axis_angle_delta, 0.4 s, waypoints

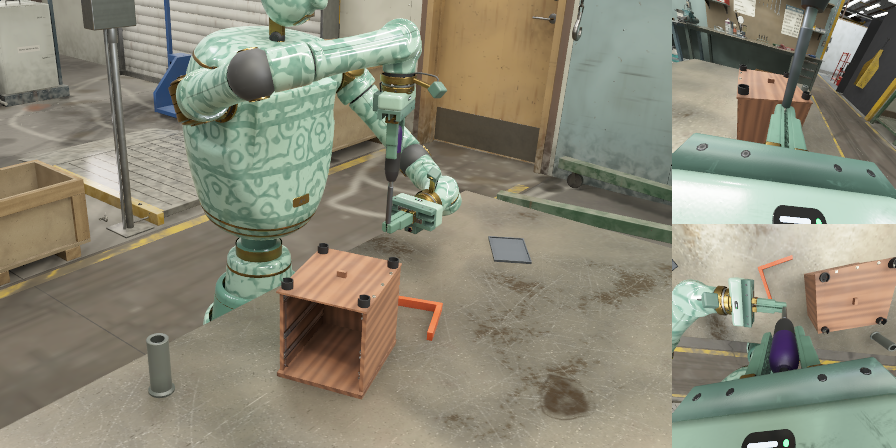R 483 -90 384, 1 0 -100, 34 -94 0, 31. L 480 -84 214, 0 -100 -5, -100 0 0, 2. Base. Camera 1248 -1213 809, -58 71 -40, 77 64 3

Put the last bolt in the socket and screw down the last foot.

right position: 0.0 0.0 -0.1; rotation: 0.13 0.99 0.00 0.4; gripper: 2.1
left position: 0.0 0.0 0.0; rotation: 0.30 0.95 -0.04 0.1; gripper: 1.6
base: 0.0 0.0 0.0
